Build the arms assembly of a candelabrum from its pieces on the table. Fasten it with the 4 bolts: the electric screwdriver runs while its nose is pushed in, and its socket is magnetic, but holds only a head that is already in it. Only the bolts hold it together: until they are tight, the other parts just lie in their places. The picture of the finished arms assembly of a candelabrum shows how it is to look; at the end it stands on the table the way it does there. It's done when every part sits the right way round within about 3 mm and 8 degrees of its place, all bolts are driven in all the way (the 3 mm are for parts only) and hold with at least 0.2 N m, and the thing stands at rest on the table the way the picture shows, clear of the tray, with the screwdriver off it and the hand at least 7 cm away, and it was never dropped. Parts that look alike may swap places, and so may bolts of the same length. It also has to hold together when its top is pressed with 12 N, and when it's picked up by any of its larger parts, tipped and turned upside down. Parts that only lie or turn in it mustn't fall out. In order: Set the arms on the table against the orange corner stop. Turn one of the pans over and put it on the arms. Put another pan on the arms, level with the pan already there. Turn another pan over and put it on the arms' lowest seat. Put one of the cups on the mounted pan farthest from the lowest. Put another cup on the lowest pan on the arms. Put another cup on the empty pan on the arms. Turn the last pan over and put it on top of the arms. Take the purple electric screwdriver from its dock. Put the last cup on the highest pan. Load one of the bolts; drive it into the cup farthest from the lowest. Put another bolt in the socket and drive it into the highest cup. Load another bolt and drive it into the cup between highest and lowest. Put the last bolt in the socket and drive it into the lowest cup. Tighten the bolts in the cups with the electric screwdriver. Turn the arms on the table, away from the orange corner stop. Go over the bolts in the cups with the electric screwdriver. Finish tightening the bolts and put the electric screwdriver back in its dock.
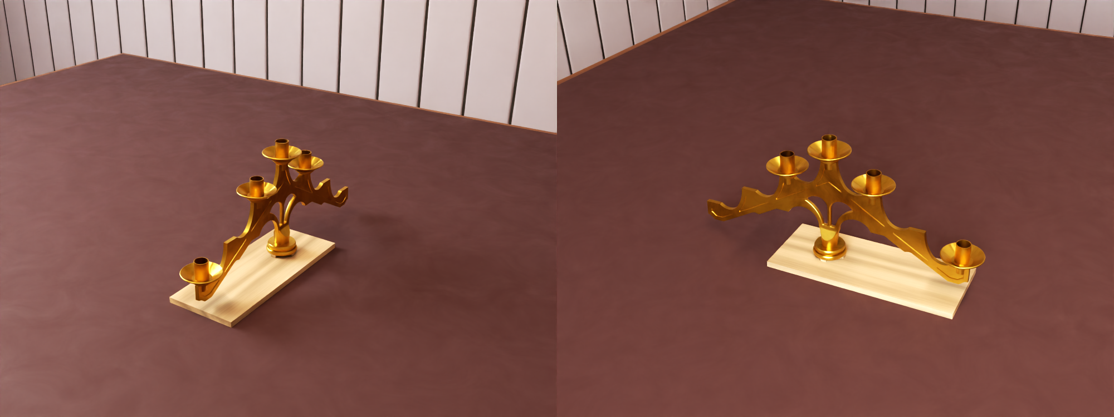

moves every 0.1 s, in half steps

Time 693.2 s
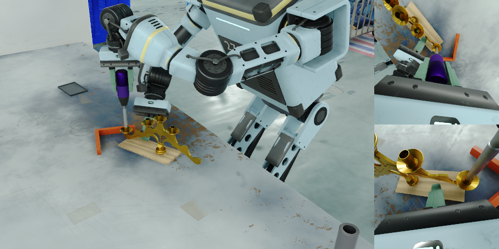C529 R467669527482571431403501526000e467649639 L451630532501600500400501495036e516604502

L501514496
L499512496
L499500496
L499494496
hold
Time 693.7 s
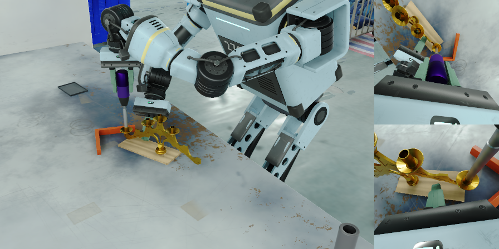C529 R467669527482571431403501526000e467649639 L451630531500600501400500495036e517604502

hold
hold
hold
L501500497
L503500501
